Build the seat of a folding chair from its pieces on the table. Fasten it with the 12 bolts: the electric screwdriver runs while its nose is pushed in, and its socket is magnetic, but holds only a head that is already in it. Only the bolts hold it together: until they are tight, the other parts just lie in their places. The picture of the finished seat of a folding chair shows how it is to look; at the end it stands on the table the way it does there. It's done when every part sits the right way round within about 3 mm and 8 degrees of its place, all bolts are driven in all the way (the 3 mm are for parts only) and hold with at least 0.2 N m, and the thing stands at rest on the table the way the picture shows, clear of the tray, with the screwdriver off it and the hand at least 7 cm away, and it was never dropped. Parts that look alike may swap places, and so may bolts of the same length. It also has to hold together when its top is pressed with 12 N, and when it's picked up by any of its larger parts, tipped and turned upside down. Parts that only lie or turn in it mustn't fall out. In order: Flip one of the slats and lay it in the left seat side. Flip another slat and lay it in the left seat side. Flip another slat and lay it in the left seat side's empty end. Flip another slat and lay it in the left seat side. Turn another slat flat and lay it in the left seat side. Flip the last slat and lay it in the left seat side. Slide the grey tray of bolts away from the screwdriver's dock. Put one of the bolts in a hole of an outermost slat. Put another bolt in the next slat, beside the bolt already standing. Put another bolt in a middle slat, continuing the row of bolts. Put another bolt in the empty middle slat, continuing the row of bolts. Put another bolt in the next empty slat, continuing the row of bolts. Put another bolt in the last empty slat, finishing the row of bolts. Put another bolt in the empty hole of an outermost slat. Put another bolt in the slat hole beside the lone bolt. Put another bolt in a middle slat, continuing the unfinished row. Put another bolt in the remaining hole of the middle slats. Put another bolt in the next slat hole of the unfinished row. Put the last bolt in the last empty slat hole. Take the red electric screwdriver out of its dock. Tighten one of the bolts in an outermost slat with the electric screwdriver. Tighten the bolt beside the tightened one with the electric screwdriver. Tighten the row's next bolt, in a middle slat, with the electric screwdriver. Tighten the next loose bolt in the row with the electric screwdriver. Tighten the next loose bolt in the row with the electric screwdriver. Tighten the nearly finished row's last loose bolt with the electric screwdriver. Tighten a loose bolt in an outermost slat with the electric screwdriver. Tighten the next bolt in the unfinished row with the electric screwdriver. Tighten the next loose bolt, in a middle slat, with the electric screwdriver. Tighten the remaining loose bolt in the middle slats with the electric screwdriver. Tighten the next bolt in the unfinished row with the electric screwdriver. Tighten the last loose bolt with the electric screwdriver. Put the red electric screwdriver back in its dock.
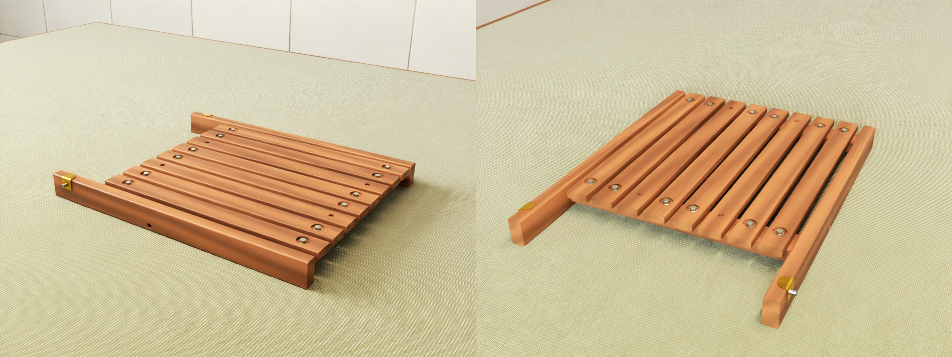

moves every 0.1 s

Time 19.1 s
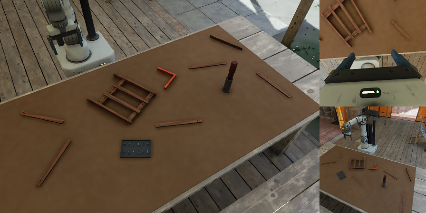C552 R395683478499600501413500450110e368624567

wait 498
R500500500500500500460
R498506497502498501460
R494516492505495503460
R491526486507492505460
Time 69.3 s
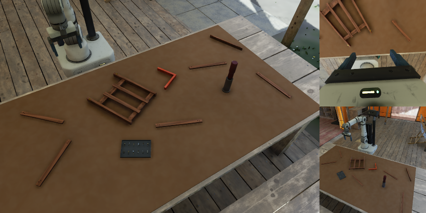C552 R395685477498600502415500448103e369624563

R488532483509490507460
R486535482511488508460
R485536480511487509460
R484537480510487509500
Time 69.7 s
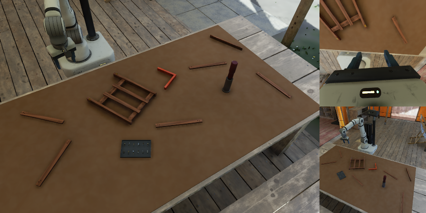C552 R389700469485597517425500434063e373626547

R484537480509488510500
R484537480509488510500
R484538479508487511500
R484538478508487511500
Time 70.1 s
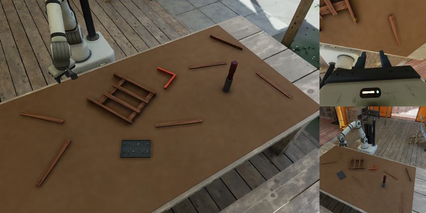C552 R382716460467591526439500421041e378632530

R485537478507488512500
R485537477507488512500
R485537478506487512500
R485537477506487512500
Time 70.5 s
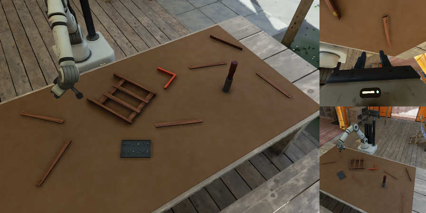C552 R375732451447580527454500411041e383641513

R485537477505487513500
R485537478504488512500
R486537480503490511500
R489535485502492508500
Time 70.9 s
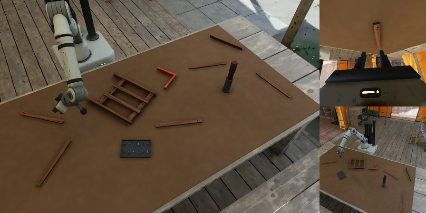C552 R369748441430568522470500405041e388652499

R493532490501495505500
R497526495500497503500
R499523497
R500516499
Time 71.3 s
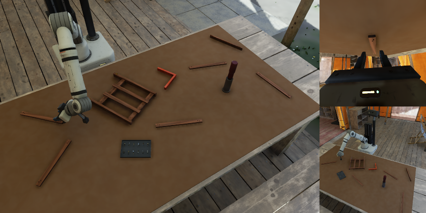C552 R367760438425564519475500403041e390660493

hold
hold
hold
hold
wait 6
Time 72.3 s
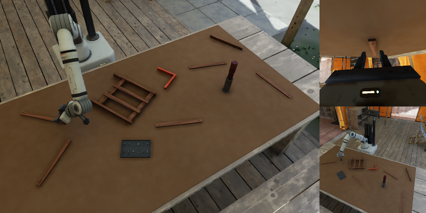C552 R367762438425564519475500403041e391661492

R500500500
hold
R500502500500500500492
R501509499500499500500
R502514499
R502514499
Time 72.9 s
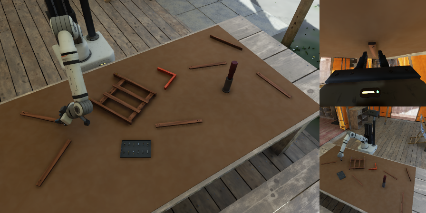C552 R368765438425564519476500403033e391663491

R501511499
R500510500
R500508500
R500504500
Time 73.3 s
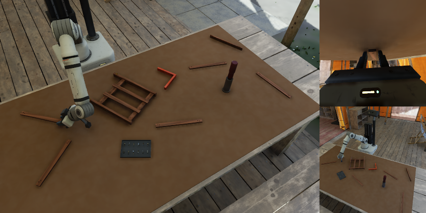C552 R368770438425564519476500403033e392666489

hold
hold
hold
R500500501500500500483
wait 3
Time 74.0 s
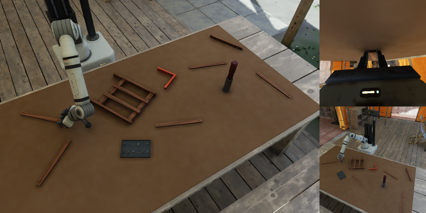C552 R368770438425564519476500403023e392666489

hold
hold
hold
R500499500500500500493
R500499500500500500504
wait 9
R500491499
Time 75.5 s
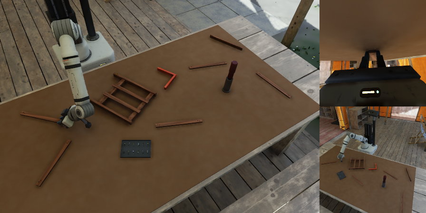C552 R368770438425564518476500403020e392666489

R500481499
R501471499499500498500
R503467499499500496500
R508461499498500492500
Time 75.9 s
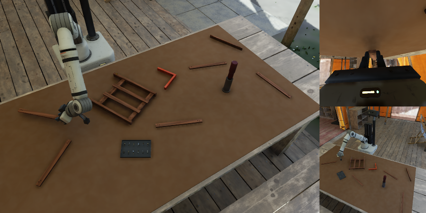C552 R368761437427566518476499403020e390659494

R514456500497500487500
R517452500496500483500
R517453500496500482500
R517456499496501482500
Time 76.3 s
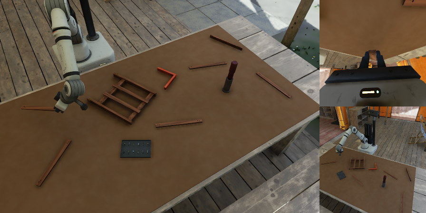C552 R375740437444582514476500403020e385646506

R517458500496501482500
R519461499495500482500
R520464497495500482500
R520469497496500481500
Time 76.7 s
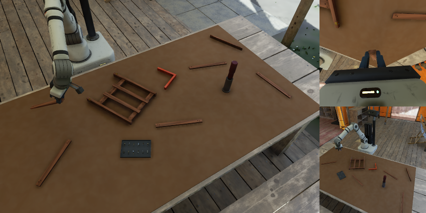C552 R383723436467594508475499403020e380638517

R519473499496500481500
R518475500495500482500
R518476499495500482500
R519479498496500481500
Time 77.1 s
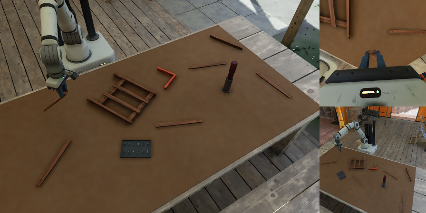C552 R391712436494600501475500403020e376634524

R519482497496500481500
R519484498495500482500
R519486498495500482500
R519489499495500481500
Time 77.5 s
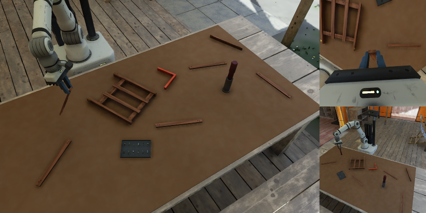C552 R399706435521598495475500403020e373632529

R519492499496500481500
R519494499496500482500
R520496498495500482500
R520500499495500481500
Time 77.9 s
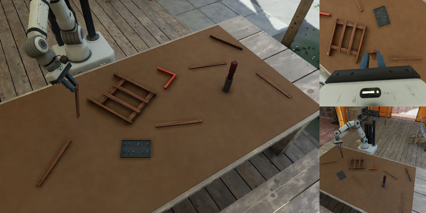C552 R407703435543589489476500403020e371630531

R519503499496500481500
R519506499496500482500
R520509499495501482500
R520512499495501481500
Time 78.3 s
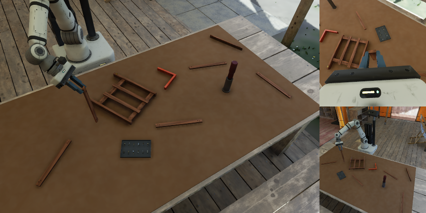C552 R416705434568571483475500403020e370631531

R519514499495500481500
R518515498496500482500
R518514498496500484500
R513514499497500488500
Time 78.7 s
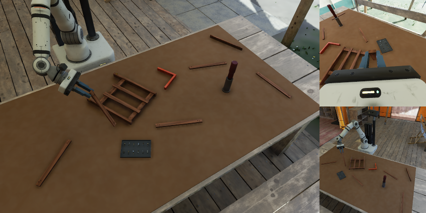C552 R424711433584550479475500403020e370633524

R506515500498500494500
R498515501500500499500
R493516502501500504500
R484516504502500510500
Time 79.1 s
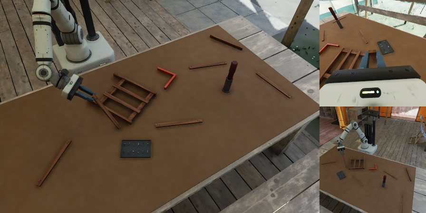C552 R424718433586547478475500403020e370635521

R474517506504500515500
R470521507505500519500
R470524507505500520500
R472526508505500520500
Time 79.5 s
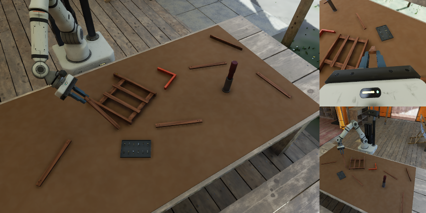C552 R412725436573566482475500403021e369634523

R473527508505500520500
R474529507506500520500
R473528507505500520500
R474530506505500520500
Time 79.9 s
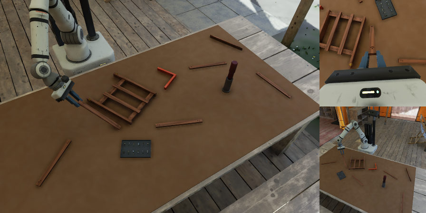C552 R401737439552584487475500403021e369634523

R476532506505500520500
R479534505505500520500
R482535504505500519500
R485533503504500517500
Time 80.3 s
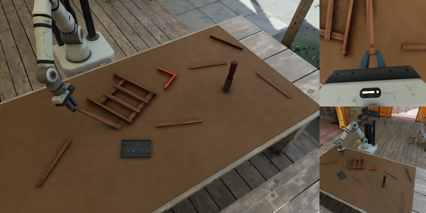C552 R393749441530595493475500403021e371637518

R488530503503500514500
R491526503503500512500
R494523502502500509500
R495521500502501508500
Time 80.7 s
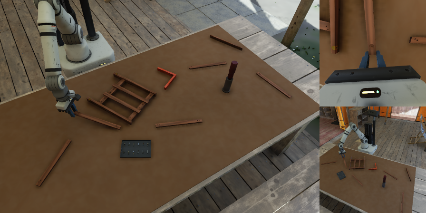C552 R388762443510599498475500403021e374641512

R495520501502500508500
R496518501501500507500
R498515501501500505500
R499509500501500503500
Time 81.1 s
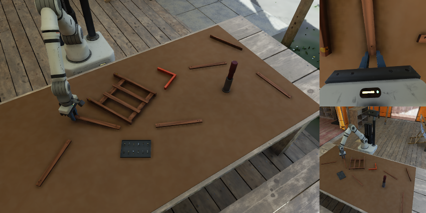C552 R387770443501600500475500403021e377644507

hold
hold
hold
hold
R500500501500500500515
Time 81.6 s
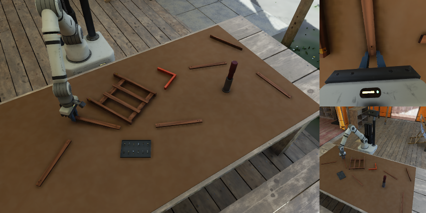C552 R387771443499600500475500403020e377645506

R500500501500500500510
hold
hold
hold
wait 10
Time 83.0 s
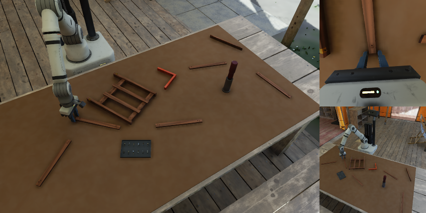C552 R387771443499600500475500403030e377645506

R501494500500500500506
R502484500
R512477498
R527477494
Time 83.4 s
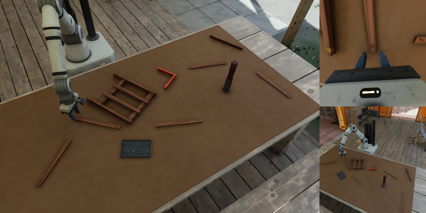C552 R390764442500600500475500403036e377643509

R539478491
R543480490
R537488490
R527504492
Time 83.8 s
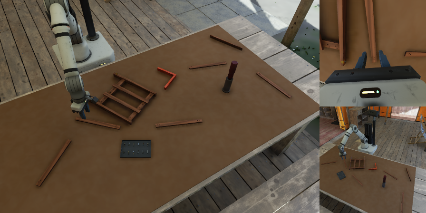C552 R406758438499600500475500403036e384643510

R516516495
R507520498
R502516499
R500508500
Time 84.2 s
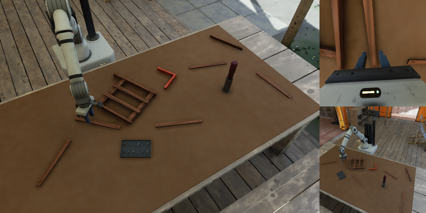C552 R409765437499600501475500403036e387647505

hold
hold
hold
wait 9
R500500500500500500495
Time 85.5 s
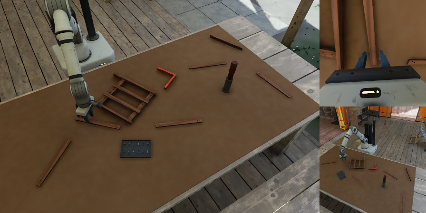C552 R409765437499600500475500403036e387647505

R499506500
R499512500
R499514501500500500505
R500510501500499500514
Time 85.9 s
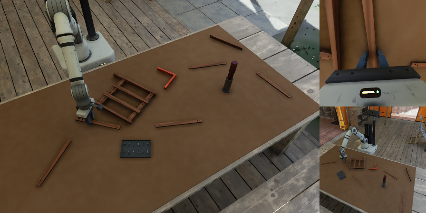C552 R409770438499600501475500403031e388649504

R500505500
hold
R500500500500500500496
hold
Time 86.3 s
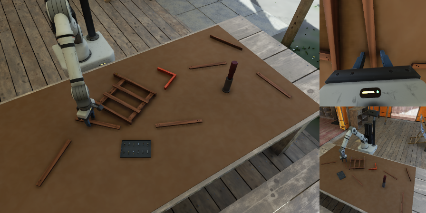C552 R409771438499600501476500403045e388649503

hold
hold
hold
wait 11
R500500500500500500485
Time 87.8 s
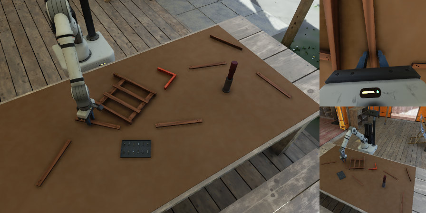C552 R409771438499600501476500403031e388649503

hold
hold
hold
hold
hold
R500499500500500500494
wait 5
